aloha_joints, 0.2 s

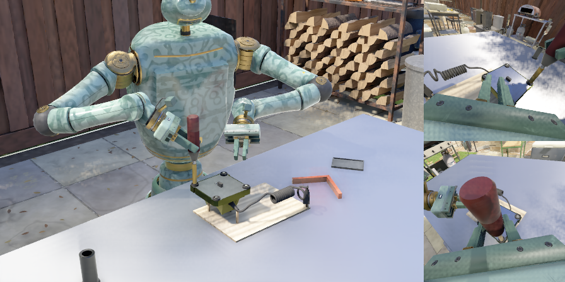R joints 61 62 -49 129 -116 56 -15, 486 -134 990, 42 71 -56, 86 -51 0, 36. L joints 82 36 -100 132 18 -78 -76, 492 13 928, 79 -49 -36, -55 -83 -6, 15. Torso joints 256. Base. Camera 1804 -674 1623, -84 38 -40, 42 91 -2
[1.435, 0.631, -1.748, 2.298, 0.306, -1.363, -1.322, 0.13, 1.073, 1.086, -0.864, 2.250, -2.026, 0.984, -0.270, 0.33, 0.256, 0.000, 0.000, 0.000]

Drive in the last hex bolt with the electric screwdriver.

[1.436, 0.631, -1.748, 2.297, 0.306, -1.362, -1.323, 0.13, 1.067, 1.083, -0.869, 2.244, -2.027, 0.980, -0.273, 0.00, 0.256, 0.000, 0.000, 0.000]
